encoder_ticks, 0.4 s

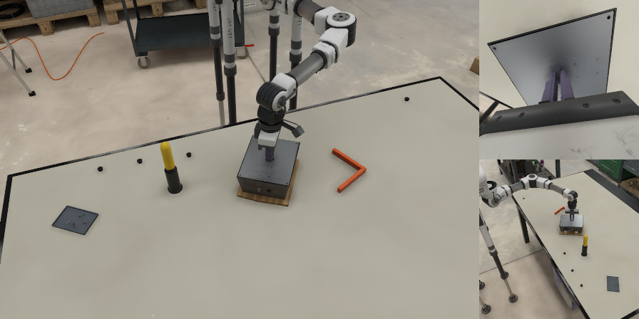R joints -18 92 97 80 87 84 61, 793 -221 106, 0 0 -100, 84 -54 0, 8. Torso joints 638. Base. Camera 1576 -527 954, -67 18 -72, 30 95 -4
1842,3092,3146,2960,3038,3004,2737,8,638,0,0,2048

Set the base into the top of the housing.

1843,3091,3150,2960,3041,3001,2736,0,638,0,0,2048
